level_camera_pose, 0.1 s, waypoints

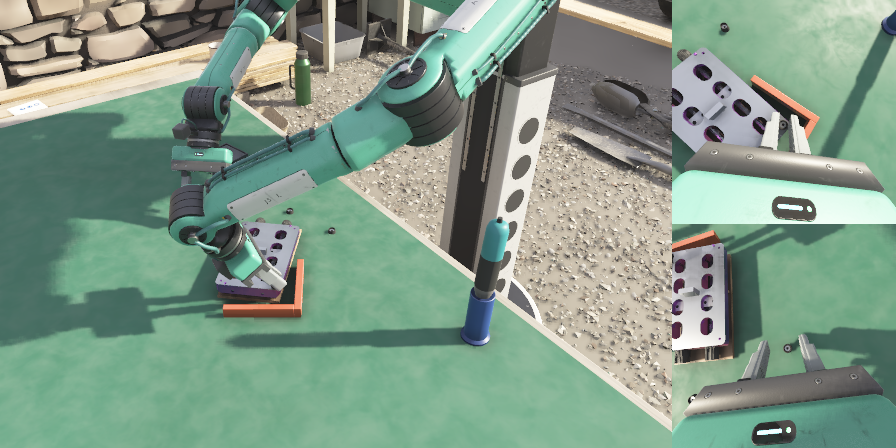R -271 726 1034, -6 82 -57, -100 0 10, 44. L -102 720 816, 52 82 24, 42 0 -91, 15. Base. Camera 1527, 0 59 80, 100 0 0
R432682508494582443400500510044 L475680454552582524542500409015 B500500500

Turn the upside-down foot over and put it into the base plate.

R432681509495582443401501510045 L474680454552582525542501409029
